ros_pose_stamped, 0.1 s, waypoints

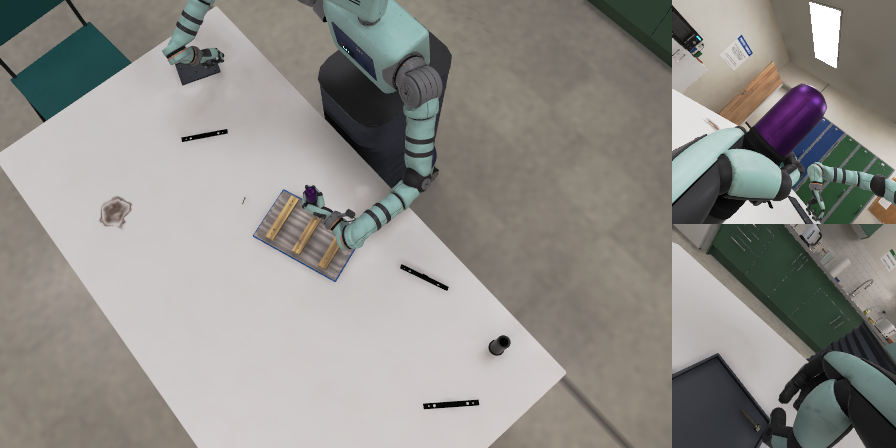R 383 -460 32, -8 2 -100, -97 21 8, 2, tips 14 29 91, 15 50 92, 5 37 62. L 462 194 190, -51 -85 13, -86 50 -14, 0, tips 31 -52 87, 16 -28 62, 4 -27 61. Base. Camera 833 875 1909, -19 -29 -94, -76 65 -5
right_pose: {position: {x: 0.3831, y: -0.4599, z: 0.0318}, orientation: {x: 0.627, y: -0.778, z: -0.030, w: 0.025}}
right_gripper: {position: 0.0015}
right_thumb: {thumb_x: 0.0145, thumb_y: 0.0290, thumb_z: 0.0906}
right_index: {index_x: 0.0153, index_y: 0.0497, index_z: 0.0920}
right_middle: {middle_x: 0.0052, middle_y: 0.0365, middle_z: 0.0624}
left_pose: {position: {x: 0.4615, y: 0.1939, z: 0.1903}, orientation: {x: 0.284, y: -0.597, z: 0.412, w: 0.627}}
left_gripper: {position: 0.0000}
left_thumb: {thumb_x: 0.0308, thumb_y: -0.0523, thumb_z: 0.0867}
left_index: {index_x: 0.0162, index_y: -0.0279, index_z: 0.0622}
left_middle: {middle_x: 0.0042, middle_y: -0.0269, middle_z: 0.0614}
base: {forward: 0.0000, left: 0.0000, turn_left: 0.000}

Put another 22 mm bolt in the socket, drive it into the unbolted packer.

right_pose: {position: {x: 0.3829, y: -0.4597, z: 0.0317}, orientation: {x: 0.628, y: -0.778, z: -0.031, w: 0.020}}
right_gripper: {position: 0.0027}
right_thumb: {thumb_x: 0.0144, thumb_y: 0.0290, thumb_z: 0.0905}
right_index: {index_x: 0.0152, index_y: 0.0501, index_z: 0.0919}
right_middle: {middle_x: 0.0052, middle_y: 0.0367, middle_z: 0.0620}
left_pose: {position: {x: 0.4615, y: 0.1934, z: 0.1853}, orientation: {x: 0.288, y: -0.595, z: 0.416, w: 0.625}}
left_thumb: {thumb_x: 0.0285, thumb_y: -0.0626, thumb_z: 0.0803}
left_index: {index_x: 0.0172, index_y: -0.0380, index_z: 0.0422}
left_middle: {middle_x: 0.0040, middle_y: -0.0369, middle_z: 0.0464}
base: {forward: 0.0000, left: 0.0002, turn_left: 0.000}
